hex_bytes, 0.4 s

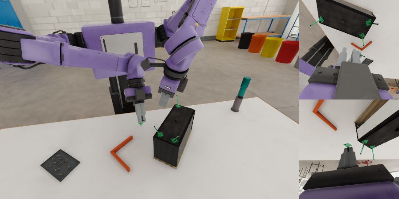R -44 354 392, 11 86 -49, 94 7 33, 4. L 44 281 403, -17 95 25, -39 16 -91, 18. Base. Camera 1334, -2 56 83, 100 4 0

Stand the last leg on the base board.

7E9A3F6F88566185D7FFF800800800800800800CDB800800800
